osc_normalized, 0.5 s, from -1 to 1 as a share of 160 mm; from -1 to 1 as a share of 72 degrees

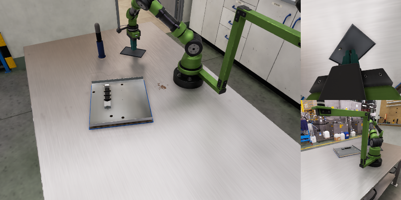R 157 -406 34, 0 0 -100, -4 100 0, 6. Camera 634 802 752, -33 -66 -67, -90 44 0

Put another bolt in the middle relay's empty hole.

[-0.009, -0.024, 0.004, 0.000, 0.001, -0.488, 0.77]
